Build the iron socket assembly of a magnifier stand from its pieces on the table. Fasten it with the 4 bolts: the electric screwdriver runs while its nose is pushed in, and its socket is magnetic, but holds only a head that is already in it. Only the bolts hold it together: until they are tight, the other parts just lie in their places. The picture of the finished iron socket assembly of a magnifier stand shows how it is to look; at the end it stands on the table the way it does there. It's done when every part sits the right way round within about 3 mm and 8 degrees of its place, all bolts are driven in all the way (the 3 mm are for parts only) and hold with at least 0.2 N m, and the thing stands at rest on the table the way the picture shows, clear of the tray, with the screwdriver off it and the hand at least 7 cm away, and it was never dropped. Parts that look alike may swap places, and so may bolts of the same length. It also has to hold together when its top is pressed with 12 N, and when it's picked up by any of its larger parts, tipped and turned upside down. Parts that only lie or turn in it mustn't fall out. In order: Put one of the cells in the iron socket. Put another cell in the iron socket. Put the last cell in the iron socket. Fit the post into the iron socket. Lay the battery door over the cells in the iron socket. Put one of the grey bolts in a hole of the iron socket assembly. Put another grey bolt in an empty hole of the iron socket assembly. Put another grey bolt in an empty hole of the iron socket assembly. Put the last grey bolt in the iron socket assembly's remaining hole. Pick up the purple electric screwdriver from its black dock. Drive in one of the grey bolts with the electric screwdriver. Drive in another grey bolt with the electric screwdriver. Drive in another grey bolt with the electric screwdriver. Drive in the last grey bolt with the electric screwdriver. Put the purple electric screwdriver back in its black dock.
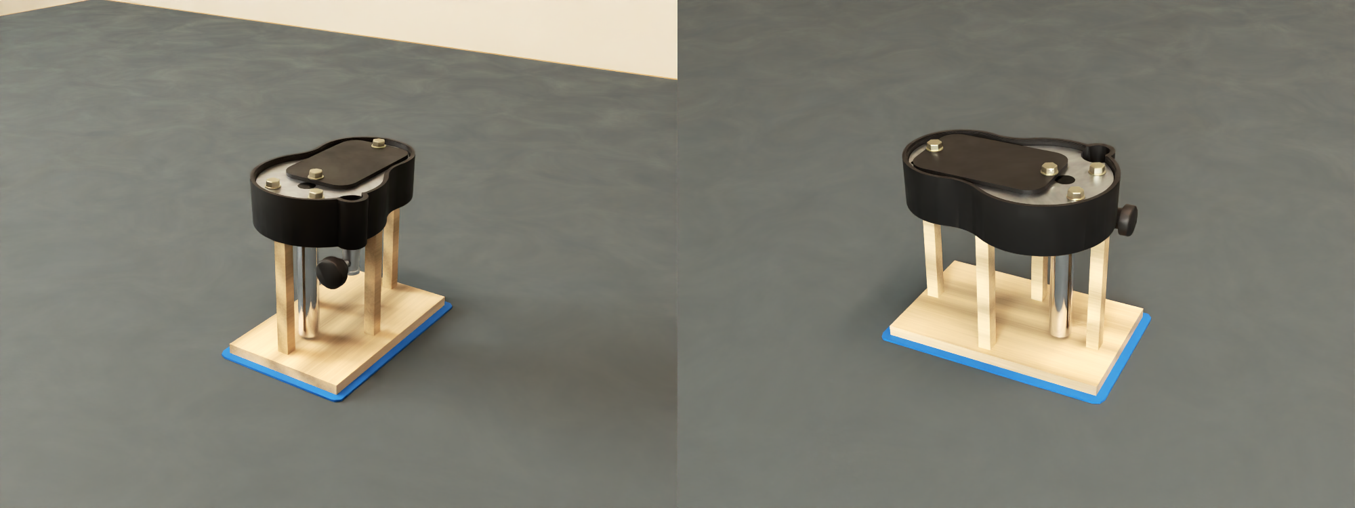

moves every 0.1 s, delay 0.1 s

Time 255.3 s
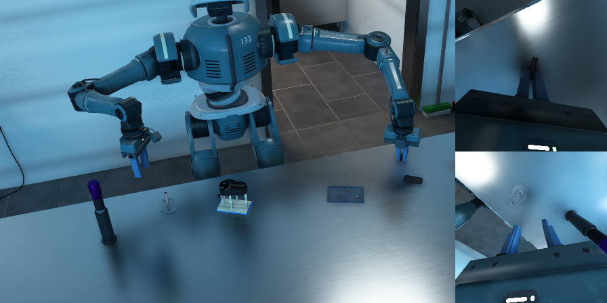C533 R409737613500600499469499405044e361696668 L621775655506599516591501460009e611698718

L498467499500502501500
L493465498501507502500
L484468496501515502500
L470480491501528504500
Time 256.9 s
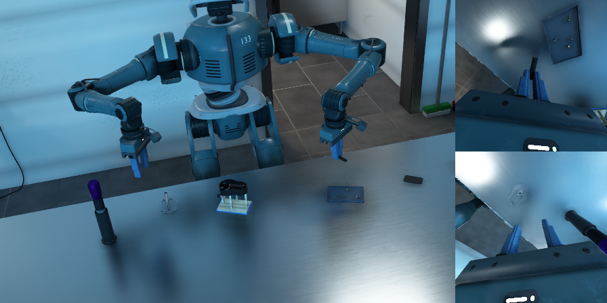C533 R409737614500600499469499405044e361696668 L561754635505600508425510435009e602694694

L454498485500544504500
L453497484500544504500
L453496484500544504500
L453495485499544503500
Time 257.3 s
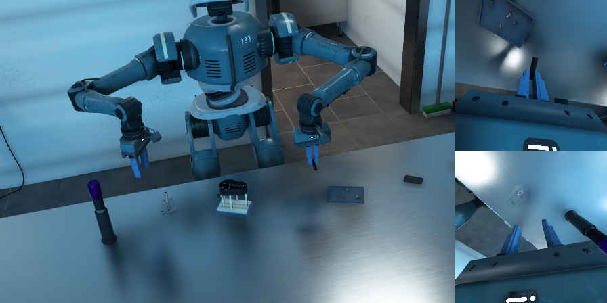C533 R409737614500600499469499405044e361696668 L541753628504600506400504496009e591695681

L454495485499544503500
L454495485499544503500
L454496485499544503500
L454496485499544503500
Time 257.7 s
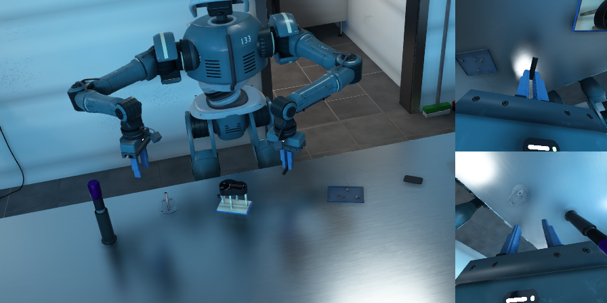C533 R409737614500600499469499405044e361696668 L520751621502600503419500559009e577694669

L454496485499544502500
L454497484498545502500
L454498484498544502500
L456497485499542501500
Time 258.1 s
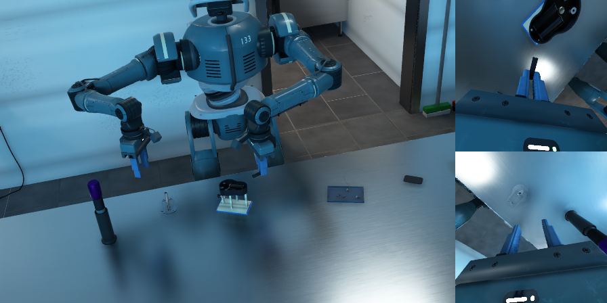C533 R409737614500600499469499405044e361696668 L500750614501600501473499596009e560694661

L459497486499539501500
L469503490499530501500
L481508494499520501500
L491511497499510501500
